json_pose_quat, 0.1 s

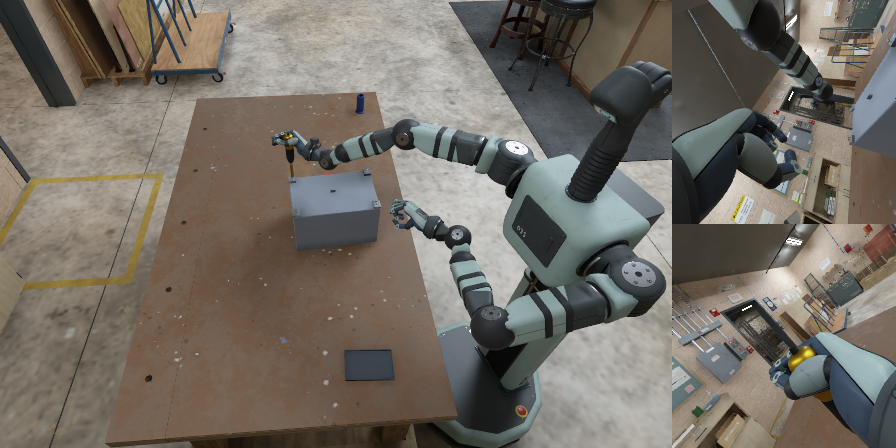R 622 -709 375, 98 -19 10, -19 -98 6, 0, tips 13 34 101, 18 37 104, 4 32 102, -10 38 102. L 392 -255 361, 67 -47 -57, -8 72 -69, 6, tips 14 -26 91, 15 -53 92, 5 -37 62, -9 -34 55. Base. Camera 817 465 1251, -22 -63 -75, -94 33 0
{"right": {"position": [0.622, -0.709, 0.375], "rotation": [0.093, 0.671, -0.041, 0.735], "gripper": 0.000, "thumb": [0.013, 0.034, 0.101], "index": [0.018, 0.037, 0.104], "middle": [0.004, 0.032, 0.102], "ring": [-0.010, 0.038, 0.102]}, "left": {"position": [0.392, -0.255, 0.361], "rotation": [0.321, -0.169, 0.870, -0.334], "gripper": 0.006, "thumb": [0.014, -0.026, 0.091], "index": [0.015, -0.053, 0.092], "middle": [0.005, -0.037, 0.062], "ring": [-0.009, -0.034, 0.055]}, "base": [0.000, 0.000, 0.000]}

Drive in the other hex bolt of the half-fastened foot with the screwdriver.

{"right": {"position": [0.622, -0.709, 0.374], "rotation": [0.092, 0.670, -0.042, 0.736], "thumb": [0.021, 0.053, 0.092], "index": [0.014, 0.011, 0.084], "middle": [0.005, 0.028, 0.098]}, "left": {"position": [0.393, -0.256, 0.361], "ring": [-0.008, -0.034, 0.055]}}
